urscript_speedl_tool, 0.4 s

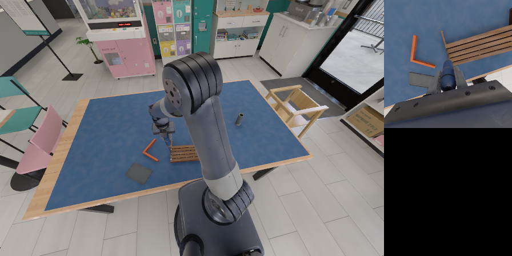R -145 625 396, 0 100 0, 100 0 10, 30. Base. Camera 836, 0 80 60, 100 0 0

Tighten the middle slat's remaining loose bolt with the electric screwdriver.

speedl(in_tool([-0.001, 0.000, 0.013, 0.00, 0.00, 0.00]), a=5)
rq_move(255)
set_base([0.000, 0.000, 0.000])
